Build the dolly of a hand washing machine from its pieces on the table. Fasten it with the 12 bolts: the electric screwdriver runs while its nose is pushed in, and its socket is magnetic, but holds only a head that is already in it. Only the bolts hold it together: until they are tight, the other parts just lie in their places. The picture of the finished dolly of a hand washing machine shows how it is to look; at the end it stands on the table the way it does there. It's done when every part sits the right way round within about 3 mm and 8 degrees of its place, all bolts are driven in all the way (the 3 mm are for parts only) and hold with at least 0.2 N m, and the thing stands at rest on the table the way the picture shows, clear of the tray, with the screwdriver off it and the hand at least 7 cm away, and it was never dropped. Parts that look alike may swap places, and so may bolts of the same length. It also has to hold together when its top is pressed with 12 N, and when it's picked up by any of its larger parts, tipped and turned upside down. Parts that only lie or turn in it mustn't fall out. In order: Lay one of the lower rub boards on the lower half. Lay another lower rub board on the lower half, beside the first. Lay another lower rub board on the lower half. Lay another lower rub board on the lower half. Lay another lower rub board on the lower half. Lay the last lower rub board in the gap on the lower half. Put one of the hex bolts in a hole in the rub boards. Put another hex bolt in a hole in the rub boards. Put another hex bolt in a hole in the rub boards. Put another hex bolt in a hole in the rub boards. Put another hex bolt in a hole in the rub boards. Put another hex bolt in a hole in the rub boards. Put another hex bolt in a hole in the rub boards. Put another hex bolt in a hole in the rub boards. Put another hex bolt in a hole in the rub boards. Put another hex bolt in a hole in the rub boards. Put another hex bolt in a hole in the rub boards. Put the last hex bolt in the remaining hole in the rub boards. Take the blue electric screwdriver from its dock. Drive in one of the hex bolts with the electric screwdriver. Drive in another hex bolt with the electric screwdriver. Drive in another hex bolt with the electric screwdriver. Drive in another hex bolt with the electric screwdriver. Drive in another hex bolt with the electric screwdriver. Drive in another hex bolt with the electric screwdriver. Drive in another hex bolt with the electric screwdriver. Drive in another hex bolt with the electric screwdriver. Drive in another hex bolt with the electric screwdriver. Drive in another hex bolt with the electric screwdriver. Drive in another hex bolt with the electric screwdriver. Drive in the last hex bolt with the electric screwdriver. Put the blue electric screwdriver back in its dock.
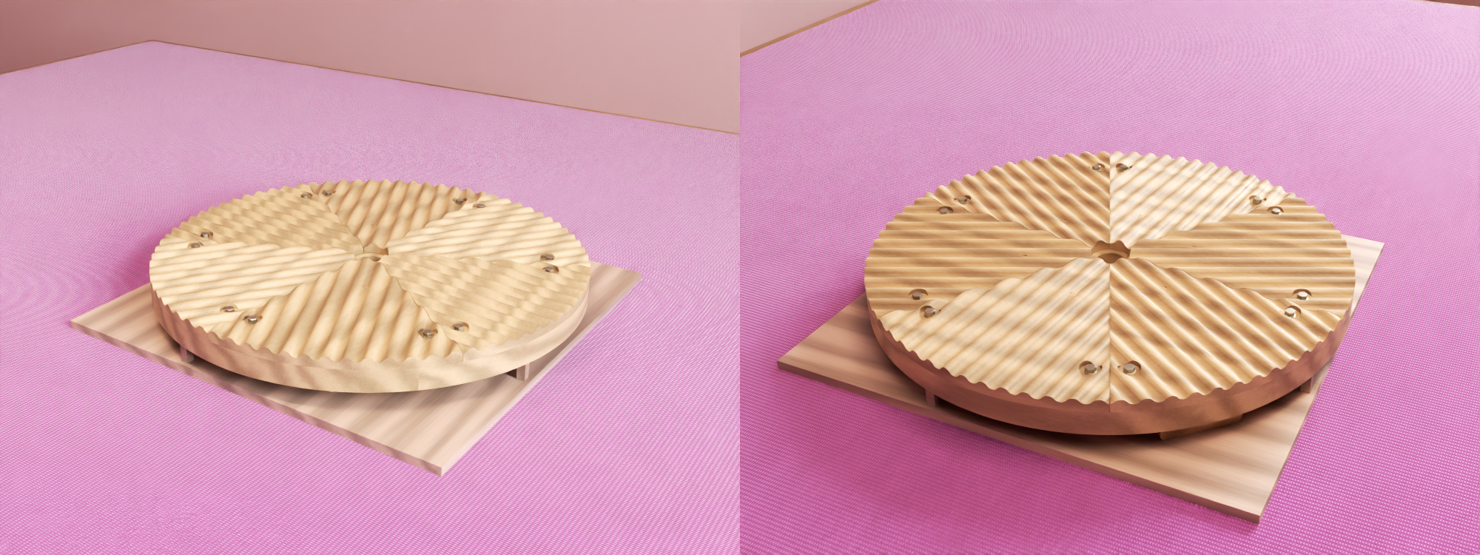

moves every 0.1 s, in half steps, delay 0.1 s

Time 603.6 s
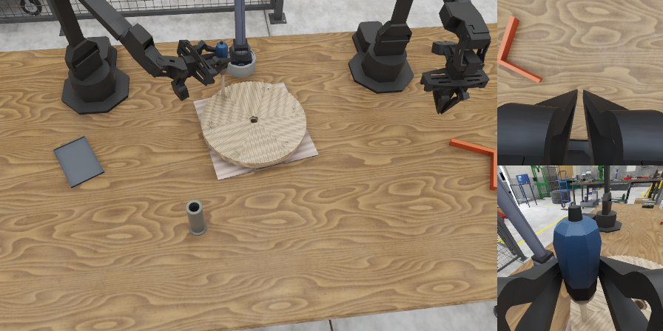C557 R490696464580527554554506416031 L626702421496599484401495490006

R497490505493498494500
R497500505495498497500
R497508505494498499500
R497516503496498501500
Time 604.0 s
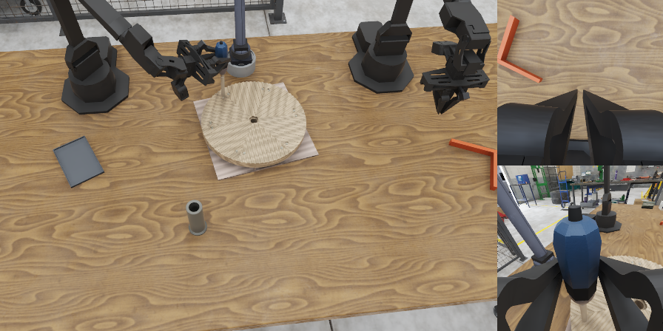C557 R490696464580527554554505416031 L626702421496599484401495490006

R498518500
R498522498497500503500
R497522497
hold
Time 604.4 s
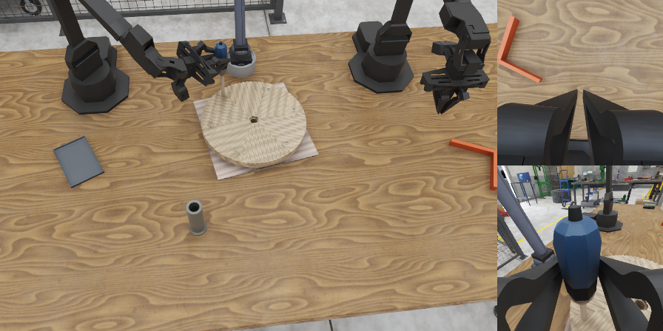C557 R490697464580527554555504417031 L626702421496599484401495490006

hold
R496518499
hold
R498518500497500505500
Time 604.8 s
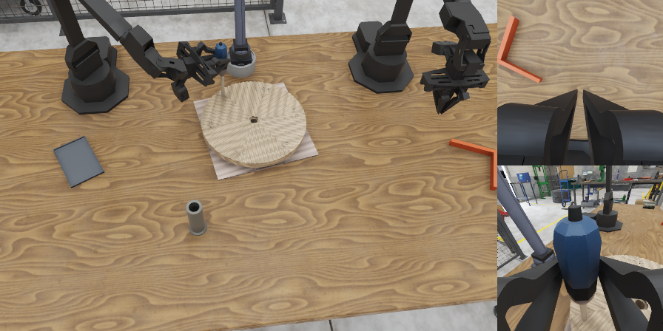C557 R490698464580527554555504417031 L626702421496599484401495490006

hold
hold
hold
hold
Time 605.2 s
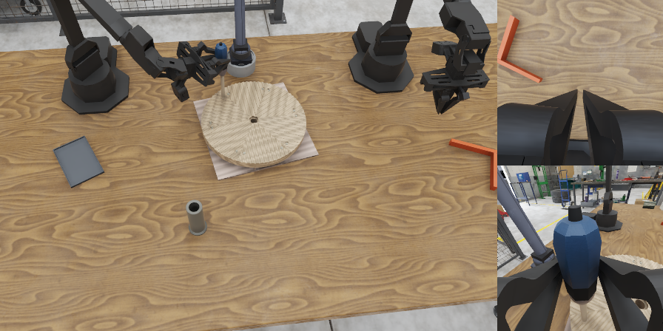C557 R490698464580527554555504416031 L626702421496599484401495490006

R496518499
hold
hold
hold
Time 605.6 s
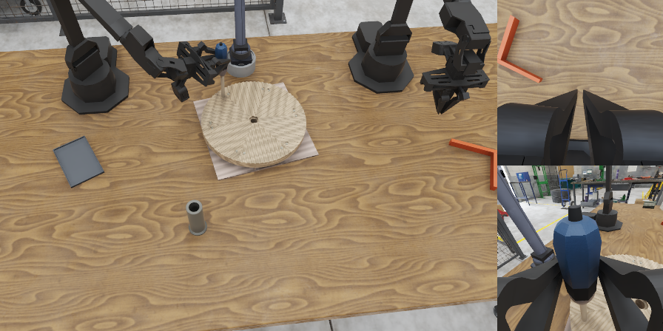C557 R490698464580528554555504416031 L626702421496599484401495490006

hold
hold
hold
R497518497
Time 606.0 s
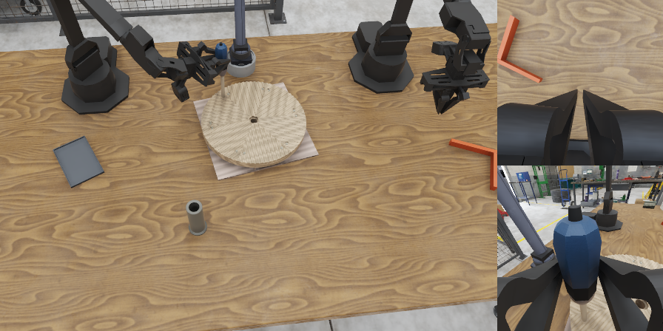C557 R490698464580528554555504416031 L626702421496599484401495490006

hold
hold
hold
hold
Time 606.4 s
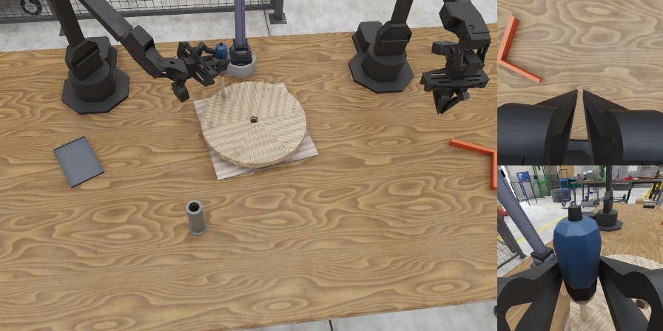C557 R490698464580528554555504416031 L626702421496599484401495490006

R497518497
hold
R496518499
hold
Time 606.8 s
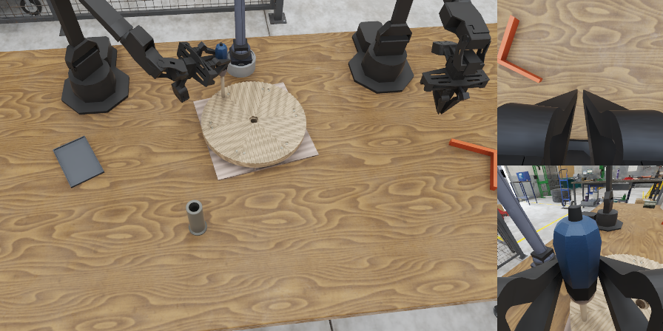C557 R490698464580528554555504417031 L626702421496599484401495490006

hold
hold
hold
R495518497
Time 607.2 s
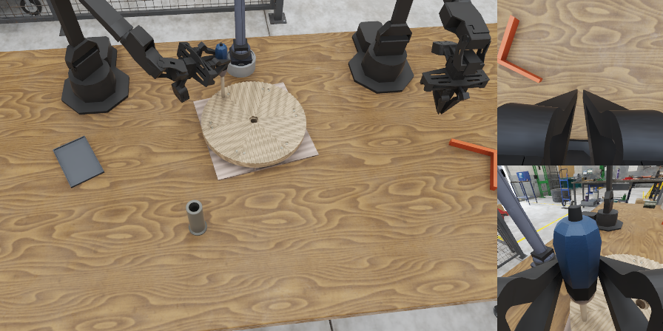C557 R490698464580528554555504417031 L626702421496599484401495490006

hold
hold
R497518497
hold
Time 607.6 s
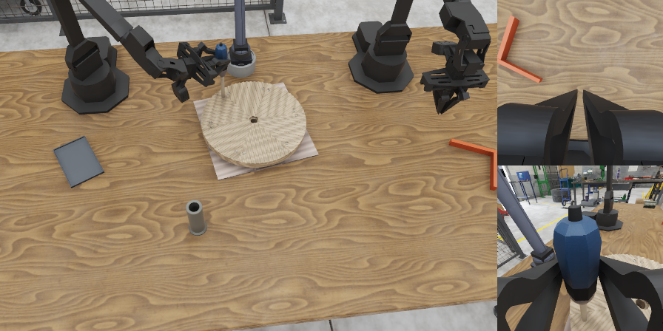C557 R490699464580528554555504417031 L626702421496599484401495490006

hold
hold
R497520497
hold
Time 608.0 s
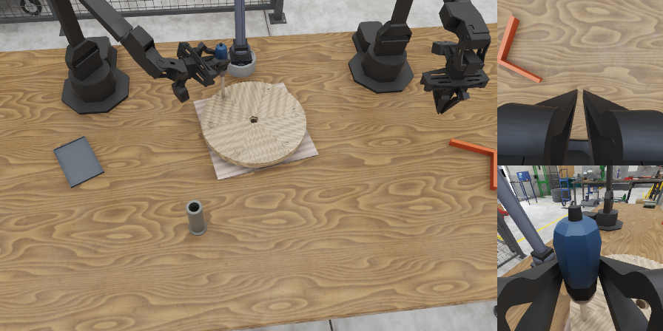C557 R490699464580528554555504417031 L626702421496599484401495490006

hold
hold
hold
hold
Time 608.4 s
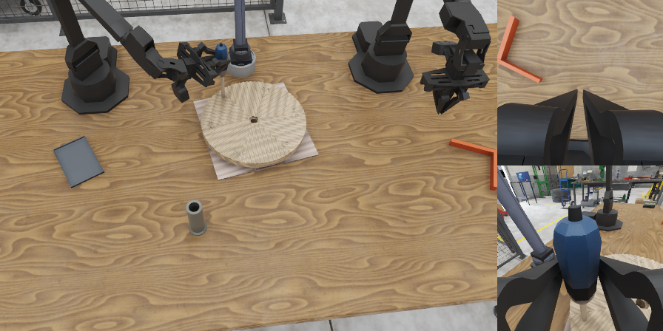C557 R490699464580528554555504416031 L626702421496599484401495490006

hold
hold
R497516497497500503500
R497510497496500501500
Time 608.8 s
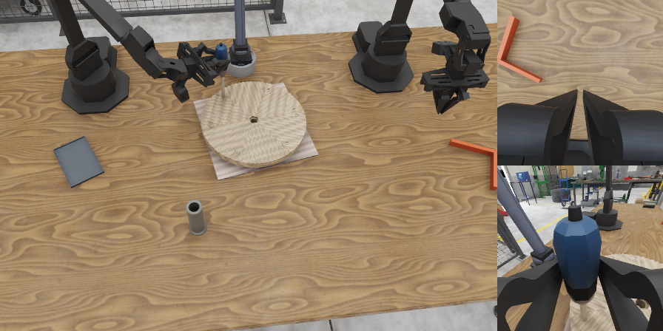C557 R490699464580528554555504416031 L626702421496599484401495490006

R498500498
R499488496495500497500
R499476496495500495500
R499470496495500493500
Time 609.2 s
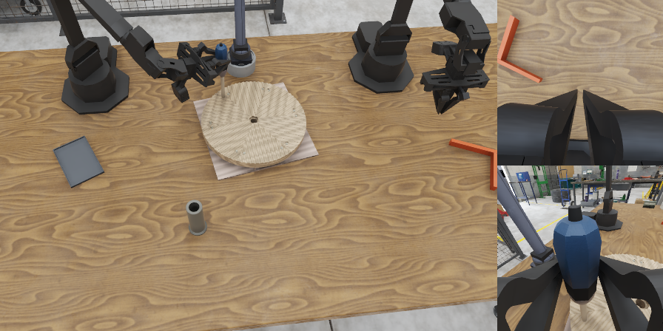C557 R490698464580528553555504416031 L626702421496599484401495490006

R501466496
R501464496498500491500
R501458496
R501454496
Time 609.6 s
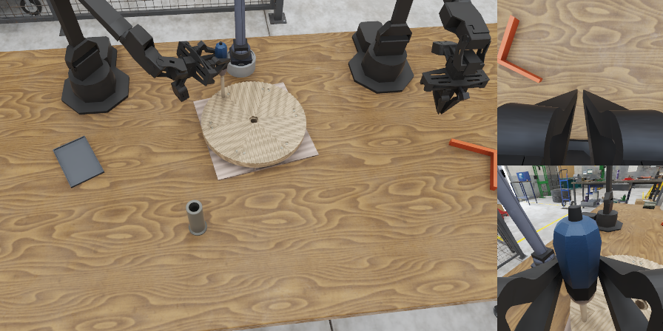C557 R490697464580528554555504417031 L626702421496599484401495490006

R501446496
R502440498
R502436498498500489500
R502440500
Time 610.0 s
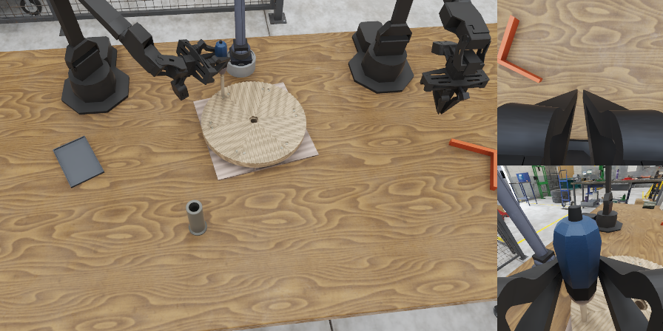C557 R490695464580527554555505416031 L626702421496599484401495490006

R500446500
hold
hold
hold
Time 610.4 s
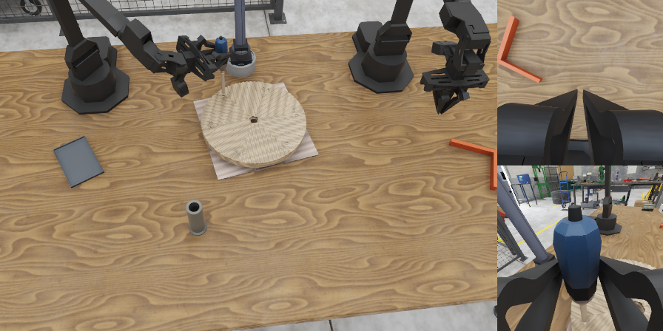C557 R490692464580527554555505417031 L626702421496599484401495490006

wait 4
R501458488496506491500
R498454471496514491500
R491450439497528493500
R481450406499542494500
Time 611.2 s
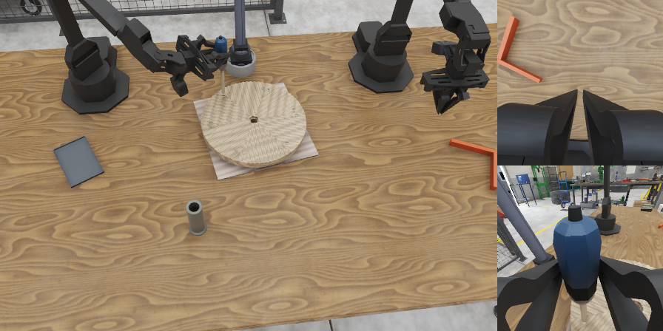C557 R490692463581527553554504416031 L626702421496599484401495490006

R472458382499554494500
R464470372499558494500
R464478390499550496500
R470482418499540496500
